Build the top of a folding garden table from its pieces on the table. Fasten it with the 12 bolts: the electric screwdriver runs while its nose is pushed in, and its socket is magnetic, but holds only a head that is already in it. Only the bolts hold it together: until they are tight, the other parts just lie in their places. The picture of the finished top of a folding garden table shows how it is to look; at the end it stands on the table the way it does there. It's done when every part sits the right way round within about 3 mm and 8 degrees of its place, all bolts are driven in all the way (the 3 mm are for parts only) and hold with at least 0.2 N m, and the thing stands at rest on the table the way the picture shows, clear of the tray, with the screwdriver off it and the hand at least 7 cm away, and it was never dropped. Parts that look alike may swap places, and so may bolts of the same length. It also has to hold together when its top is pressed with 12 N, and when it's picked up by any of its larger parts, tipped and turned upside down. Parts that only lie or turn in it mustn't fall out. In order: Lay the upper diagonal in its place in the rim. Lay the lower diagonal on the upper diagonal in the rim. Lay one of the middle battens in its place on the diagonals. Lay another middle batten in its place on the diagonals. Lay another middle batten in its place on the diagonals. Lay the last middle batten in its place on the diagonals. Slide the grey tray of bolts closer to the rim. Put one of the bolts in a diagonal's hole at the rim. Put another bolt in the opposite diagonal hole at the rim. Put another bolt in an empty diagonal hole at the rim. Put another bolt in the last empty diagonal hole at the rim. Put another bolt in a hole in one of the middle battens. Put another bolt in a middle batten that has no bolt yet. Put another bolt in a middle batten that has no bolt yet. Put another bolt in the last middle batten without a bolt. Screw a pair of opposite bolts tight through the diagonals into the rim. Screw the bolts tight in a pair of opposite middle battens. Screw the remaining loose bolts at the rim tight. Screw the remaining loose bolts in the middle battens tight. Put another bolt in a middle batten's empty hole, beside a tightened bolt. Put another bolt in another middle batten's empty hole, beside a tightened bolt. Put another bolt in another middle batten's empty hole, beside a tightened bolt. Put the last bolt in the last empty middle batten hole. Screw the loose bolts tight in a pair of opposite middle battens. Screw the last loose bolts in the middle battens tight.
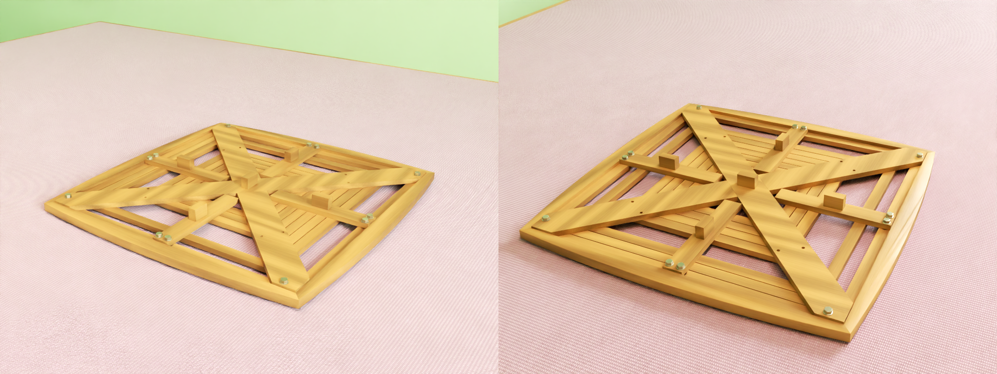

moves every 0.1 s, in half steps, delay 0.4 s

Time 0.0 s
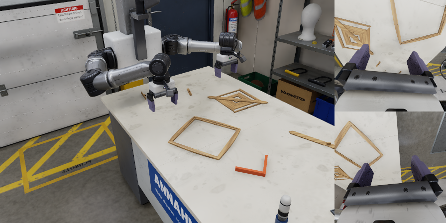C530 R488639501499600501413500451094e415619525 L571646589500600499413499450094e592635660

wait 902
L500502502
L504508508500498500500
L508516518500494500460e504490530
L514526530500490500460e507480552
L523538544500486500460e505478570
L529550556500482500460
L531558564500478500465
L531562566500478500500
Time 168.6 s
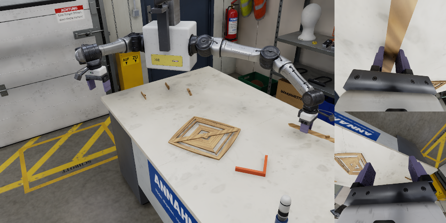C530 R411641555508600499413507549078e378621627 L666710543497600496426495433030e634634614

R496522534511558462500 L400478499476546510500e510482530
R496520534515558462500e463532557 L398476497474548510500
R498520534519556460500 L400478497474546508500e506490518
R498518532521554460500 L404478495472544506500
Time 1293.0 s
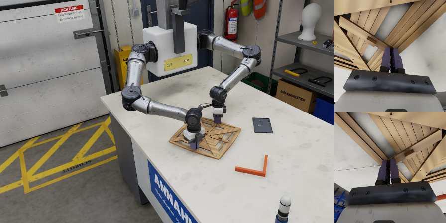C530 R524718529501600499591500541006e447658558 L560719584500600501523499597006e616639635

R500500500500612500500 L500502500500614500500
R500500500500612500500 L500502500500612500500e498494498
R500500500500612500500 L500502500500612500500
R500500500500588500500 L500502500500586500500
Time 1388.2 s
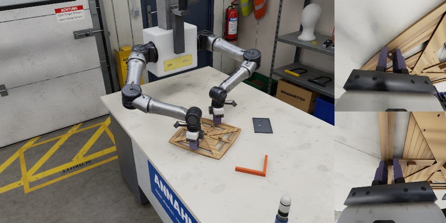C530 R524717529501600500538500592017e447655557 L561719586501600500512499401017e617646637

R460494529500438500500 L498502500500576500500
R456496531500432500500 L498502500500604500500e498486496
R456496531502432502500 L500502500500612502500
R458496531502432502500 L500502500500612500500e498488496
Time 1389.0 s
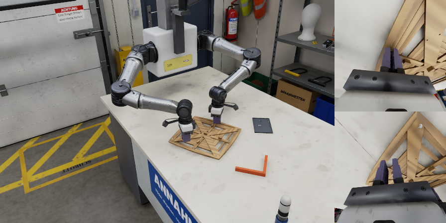C530 R512710538501600500476500597014e434650558 L561719585500600499454499411005e617644637

R458500531502436502500 L500500500500612500500e498490496
R468504524500450500500 L500500500500612500500
R478514516500466500500 L500500500500612500500
R490522508500480500500 L500500500500612500500e496490496
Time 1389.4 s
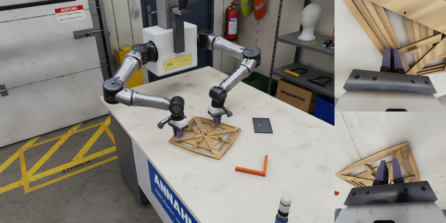C530 R503709545501600500430501571014e424647560 L561719584499600499403499477005e616642636

R496528504 L500500500500612500500
R500524500 L500500500500612500500
R500518500 L500500500500612500500e498492496
R500510500 L500500500500612500500
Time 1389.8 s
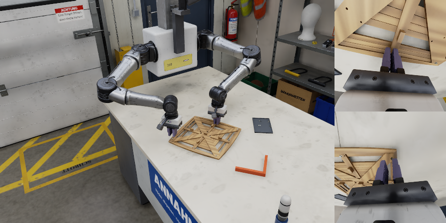C530 R495712551500600501407500538014e417647563 L560719584498600500425499566005e616639635

L500500500500612500500
L500500500500612500500e496490496
L500500498498612500500
L500500498498612500500
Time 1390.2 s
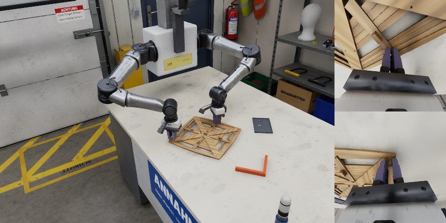C530 R495716551501600501407500536014e417649563 L559719584499600501491499600005e615638634

L500500500500612500500e498492498
L500500500500584500500
L500500500500536500512
L500498500500508500500
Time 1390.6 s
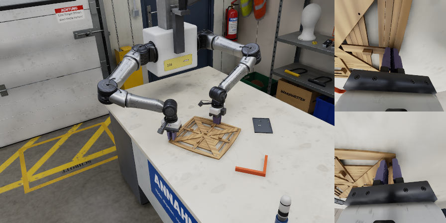C530 R495716551501600501407500537014e417649563 L559719585500600502569499573005e615637634

hold
hold
hold
L502500500500470500500
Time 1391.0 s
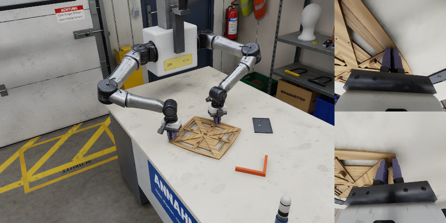C530 R495717551501600501407500537014e417649563 L559719586501600502598499522005e614636634

L500500500500424500500
L500500500500396500500e502502500
Re502498498 L500500500500388500500
L500498500500386500500
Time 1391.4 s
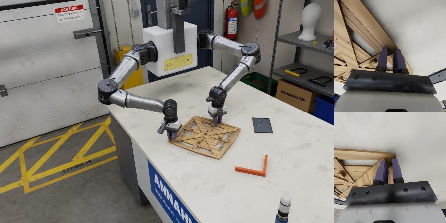C530 R495717551501600501407500537014e417649563 L559719586501600502598499521017e614636634

L500498500500388500500
L500504502500388500500
L498500500500388500500
L498500500500388500500e500506500
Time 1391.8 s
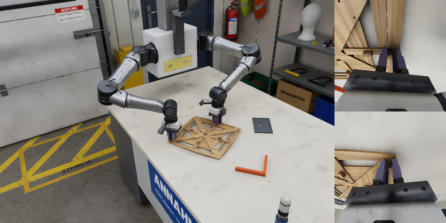C530 R495717551500600501407500537014e417650563 L559719585500600502561499579017e615636634

L500500500500388500500
L500500500500388500500
L500500500502386500500e500506502
L502500500500388500500
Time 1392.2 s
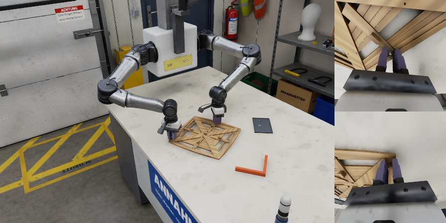C530 R495717551501600501407500537014e417649563 L559719584499600501480499598017e615638635

L500500498500388500500e502504502
L500502500500386500500
L500498502500388500500
L500500502500388500500e504508504
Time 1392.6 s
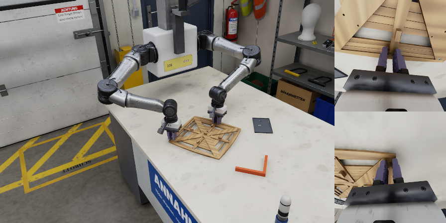C530 R495716551501600501407500537014e417648563 L560718584499600500408499539017e616640635

L500502500500388500500
L500500498500388500500
L500500500500388500500e502508504
L500500500500388500500
